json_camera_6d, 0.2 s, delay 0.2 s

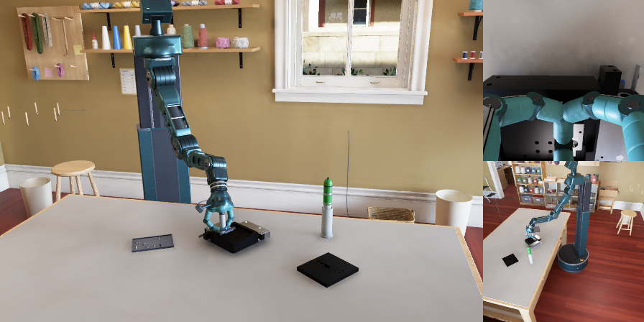R -75 257 1622, 1 96 29, -23 -28 93, 0, tips 0 -8 136, 6 4 135, -6 4 135. Base. Camera 1548, -3 -95 -30
{"arm": {"position": [-0.075, 0.257, 1.622], "rotation": [-0.974, 0.071, -0.214, -0.226, -0.276, 0.934], "gripper": 0.000, "thumb": [0.000, -0.008, 0.136], "index": [0.006, 0.004, 0.135], "middle": [-0.006, 0.004, 0.135]}, "base": [0.000, 0.000, 0.000]}

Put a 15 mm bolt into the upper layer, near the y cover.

{"arm": {"position": [-0.075, 0.260, 1.623], "rotation": [-0.974, 0.072, -0.215, -0.226, -0.276, 0.934], "gripper": 0.000, "thumb": [0.000, -0.008, 0.136], "index": [0.005, 0.003, 0.135], "middle": [-0.006, 0.003, 0.135]}, "base": [0.000, 0.000, 0.000]}
